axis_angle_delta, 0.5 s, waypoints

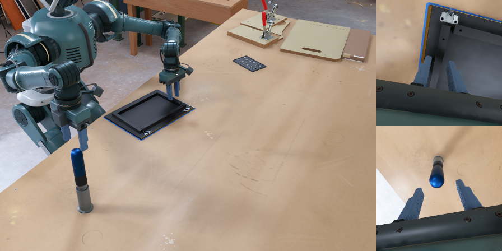R 530 -507 268, 0 0 -100, 99 -17 0, 62. L 452 161 44, 7 -2 -100, -25 -97 0, 30. Base. Camera 1249 -1188 991, -39 72 -58, 87 48 2

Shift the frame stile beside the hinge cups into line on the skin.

right position: 0.0 0.0 0.0
left position: 0.1 -4.9 2.6; rotation: 0.06 0.03 -1.00 23.5; gripper: 3.4
base: 0.0 0.0 0.0
